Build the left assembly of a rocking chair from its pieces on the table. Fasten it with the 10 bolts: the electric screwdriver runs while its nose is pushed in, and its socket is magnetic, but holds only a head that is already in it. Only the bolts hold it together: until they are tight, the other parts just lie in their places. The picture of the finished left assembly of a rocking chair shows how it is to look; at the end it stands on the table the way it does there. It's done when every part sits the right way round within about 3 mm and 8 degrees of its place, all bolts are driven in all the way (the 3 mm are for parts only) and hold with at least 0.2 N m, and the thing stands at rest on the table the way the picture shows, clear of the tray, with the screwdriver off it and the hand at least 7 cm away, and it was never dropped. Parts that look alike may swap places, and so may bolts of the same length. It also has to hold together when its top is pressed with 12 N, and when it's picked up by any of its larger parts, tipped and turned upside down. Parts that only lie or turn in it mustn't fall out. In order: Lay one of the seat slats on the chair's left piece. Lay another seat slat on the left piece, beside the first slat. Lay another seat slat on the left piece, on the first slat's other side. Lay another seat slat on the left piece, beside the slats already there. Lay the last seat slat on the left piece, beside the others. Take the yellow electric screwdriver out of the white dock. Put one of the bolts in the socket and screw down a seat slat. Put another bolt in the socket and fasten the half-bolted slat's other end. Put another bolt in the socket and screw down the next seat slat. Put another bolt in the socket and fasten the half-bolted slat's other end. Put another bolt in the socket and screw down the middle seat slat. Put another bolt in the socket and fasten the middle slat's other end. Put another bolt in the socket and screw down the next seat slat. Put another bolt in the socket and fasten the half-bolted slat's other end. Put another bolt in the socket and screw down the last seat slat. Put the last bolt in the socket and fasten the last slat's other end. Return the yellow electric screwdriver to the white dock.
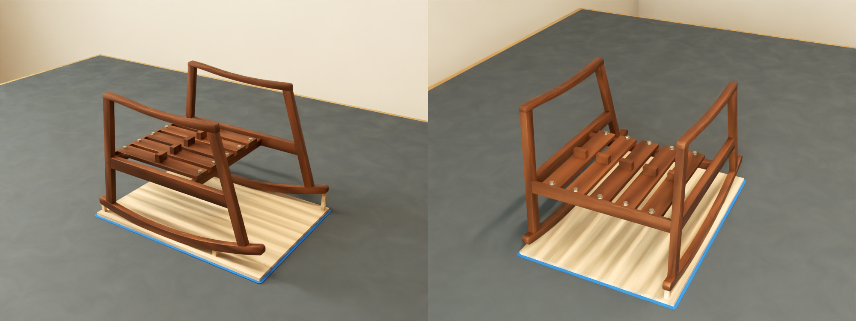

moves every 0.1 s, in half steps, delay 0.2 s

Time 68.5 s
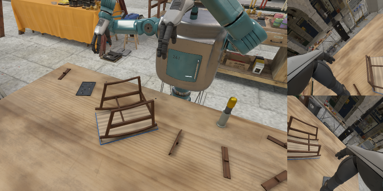C540 R448590457500600500455500411096t515488623i521606624m504606625e445587533 L522553374500600500545500589096t515512623i521394624m504394625e590549387

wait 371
Li499500500m500505500
Li497500500m500529496
Li496500500m501553477
Li495500500m502552460
Lm501531456
Lm501511471
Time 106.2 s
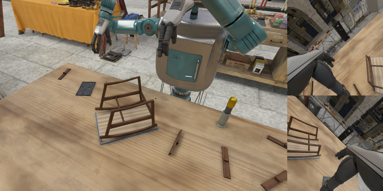C540 R448590457500600500455500411096t515488623i521606624m504606625e445587533 L522553374500600500545500589081t515512623i518395624m505437612e590549387

hold
hold
hold
hold
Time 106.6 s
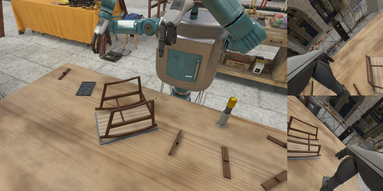C540 R448590457500600500455500411096t515488623i521606624m504606625e445587533 L522553374500600500545500589072t515512623i515395624m506456575e590549387

hold
Lt500498501i500502501
L513508499500502500500
L533522497500504500500t500499500i500504501e541514477
L558536494500508500500t500495501i500504501e575516464
L577546493500512500500i500504501e604516462
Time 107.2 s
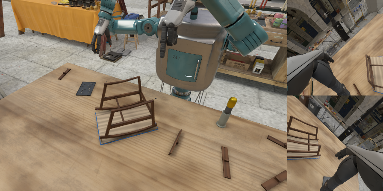C540 R448590457500600500455500411096t515488623i521606624m504606625e445587533 L525555374500600500547500588069t515511623i515397625m506456575e593551385

L588552492500516500500t500487503i500512502m500500498e623514467
L589558490503518499500t500475504i501526503m500500497e632512479
L587558490503520499500t500472503i501528502m500500497e626522489
L586558492503524499500t501467499i502532497m500500497
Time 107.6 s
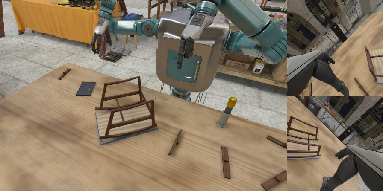C540 R448590456500600500455500411096t515488623i521606624m504606625e445587533 L542566372500600499556501583049t515498626i515412627m506456573e618554378

L586558492502526501500t501482498i501516497m500500497
L588558488502528501500t500485496i500512498m500500502
L590558489501532498500t499498498i499500500m500501503
L591556491501536498500t499502499i499497500
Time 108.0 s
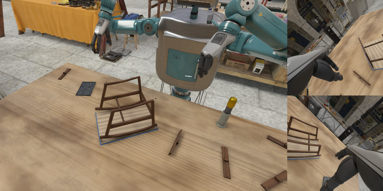C540 R448590456500600500455500411096t515488623i521606624m504606625e445587533 L560578370499600500570501571004t516467626i517440625m506456570e642565378

L589554490500540500500t500506500i499495500m500500502
L589554490500542500500t500507500i499493500
L589556490501544498500t500504500i499496500
L587558490501546498500
